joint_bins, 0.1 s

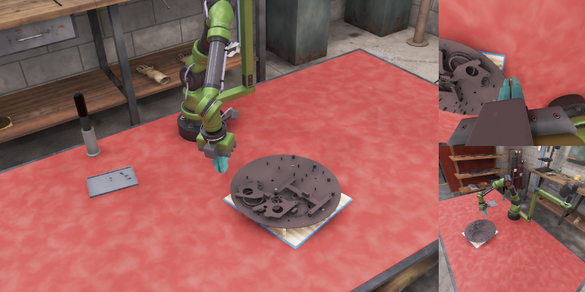R joints -17 26 -47 113 8 71 -8, 332 -107 97, -7 15 -99, -83 -56 -2, 6. Camera 1238 -579 917, -72 37 -59, 50 87 -6

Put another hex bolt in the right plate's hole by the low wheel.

114 120 129 138 129 94 132 0
